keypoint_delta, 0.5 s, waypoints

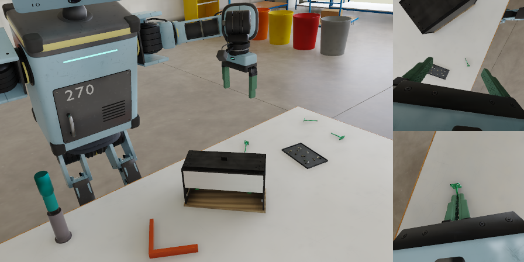R -688 698 505, 19 85 50, 93 1 -37, 4. L 109 404 1008, 0 100 0, -59 0 81, 110. Base. Camera 716, -3 48 88, 100 7 0

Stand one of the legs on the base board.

R499449499504499498495499501 L500500500 B500500500
